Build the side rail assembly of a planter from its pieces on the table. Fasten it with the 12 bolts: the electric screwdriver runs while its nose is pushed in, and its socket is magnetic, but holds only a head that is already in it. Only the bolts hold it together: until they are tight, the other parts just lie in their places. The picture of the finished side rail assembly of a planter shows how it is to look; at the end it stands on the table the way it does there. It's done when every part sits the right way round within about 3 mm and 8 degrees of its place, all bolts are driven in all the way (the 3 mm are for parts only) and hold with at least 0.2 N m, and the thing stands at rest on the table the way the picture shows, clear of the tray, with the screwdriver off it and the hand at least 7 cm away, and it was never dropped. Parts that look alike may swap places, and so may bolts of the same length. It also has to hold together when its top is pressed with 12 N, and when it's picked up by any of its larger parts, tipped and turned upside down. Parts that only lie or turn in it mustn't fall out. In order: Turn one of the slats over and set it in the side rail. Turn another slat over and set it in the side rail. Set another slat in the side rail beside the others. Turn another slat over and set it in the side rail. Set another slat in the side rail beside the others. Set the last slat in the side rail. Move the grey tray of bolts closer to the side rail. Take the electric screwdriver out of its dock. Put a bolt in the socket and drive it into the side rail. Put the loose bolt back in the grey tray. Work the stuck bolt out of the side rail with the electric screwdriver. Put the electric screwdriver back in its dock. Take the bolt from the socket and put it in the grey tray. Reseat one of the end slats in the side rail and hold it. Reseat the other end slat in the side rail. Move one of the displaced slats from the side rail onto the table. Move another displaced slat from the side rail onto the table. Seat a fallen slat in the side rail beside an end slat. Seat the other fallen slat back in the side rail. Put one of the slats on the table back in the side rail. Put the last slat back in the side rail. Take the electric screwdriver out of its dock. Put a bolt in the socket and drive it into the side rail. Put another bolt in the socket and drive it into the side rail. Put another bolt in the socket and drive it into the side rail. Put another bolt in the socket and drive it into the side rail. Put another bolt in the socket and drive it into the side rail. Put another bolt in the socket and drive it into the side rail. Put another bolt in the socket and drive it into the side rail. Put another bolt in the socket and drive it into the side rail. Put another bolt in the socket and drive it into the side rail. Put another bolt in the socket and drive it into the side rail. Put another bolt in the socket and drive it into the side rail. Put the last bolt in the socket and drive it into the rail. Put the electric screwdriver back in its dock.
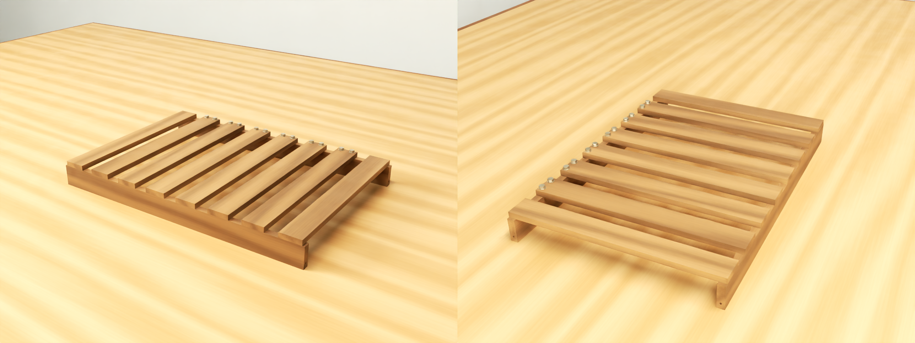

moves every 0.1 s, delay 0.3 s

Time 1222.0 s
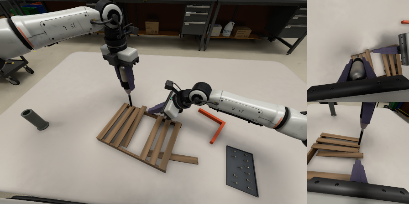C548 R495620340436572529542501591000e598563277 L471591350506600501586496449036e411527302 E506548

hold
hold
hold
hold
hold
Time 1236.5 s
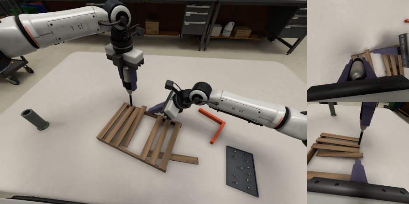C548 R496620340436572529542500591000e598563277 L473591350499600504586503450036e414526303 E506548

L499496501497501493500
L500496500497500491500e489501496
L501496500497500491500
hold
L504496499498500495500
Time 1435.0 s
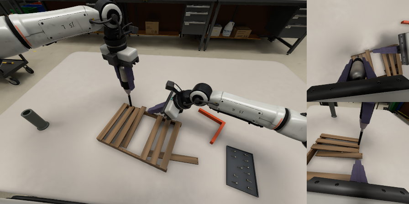C548 R495620340435570529541501591000e598563277 L471591350506600502586496450036e410526302 E506548

hold
hold
hold
hold
hold
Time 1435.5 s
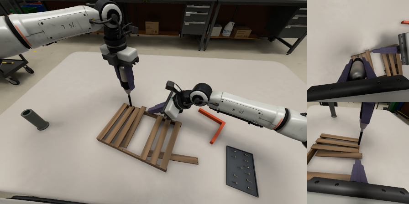C548 R495620340435570529541501591000e598564277 L471591350506600502586496450036e410526302 E506548

hold
hold
hold
hold
hold
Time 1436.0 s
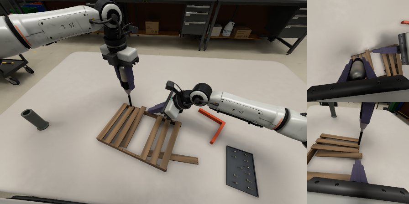C548 R495620340435570529541501591000e598564277 L471591350506600502586496450036e410526302 E506548

hold
hold
L504484499
hold
hold
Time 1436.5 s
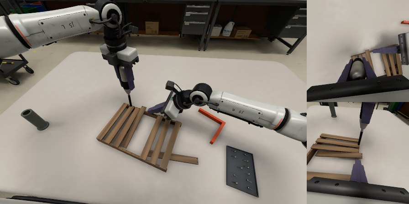C548 R495620340435570529541501591000e598564277 L471591350506600502586496450036e410526302 E506548

hold
hold
hold
hold
hold
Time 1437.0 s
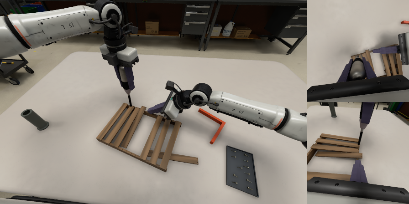C548 R495620340435570529541501591000e598564277 L471591350506600502586496450036e410526302 E506548

hold
hold
hold
hold
hold
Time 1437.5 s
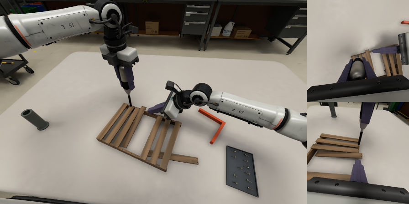C548 R495620340435570529541501591000e598564277 L471591350506600502586496450036e410526302 E506548

hold
hold
hold
hold
hold
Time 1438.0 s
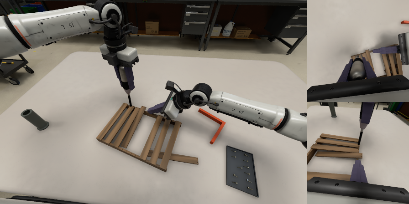C548 R495620340435570529541501591000e598564277 L471591350506600502586496450036e410526302 E506548

hold
hold
hold
hold
hold
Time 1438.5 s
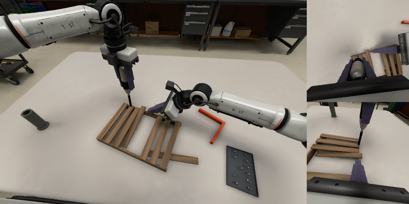C548 R495620340435570529541501591000e598564277 L471591350506600502586496450036e410526302 E506548

hold
hold
hold
hold
hold
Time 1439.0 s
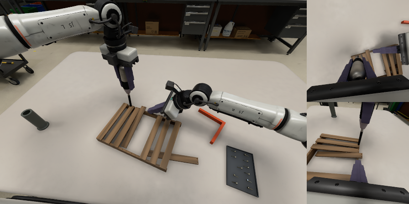C548 R495620340435570529541501591000e598564277 L471591350506600502586496450036e410526302 E506548

hold
hold
hold
hold
hold
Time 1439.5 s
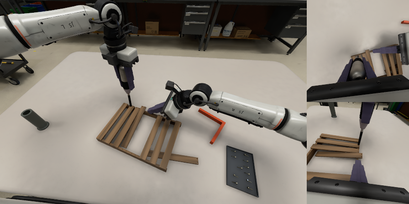C548 R495620340435570529541500591000e598564277 L471591350506600502586496450036e410526302 E506548

hold
hold
hold
hold
hold
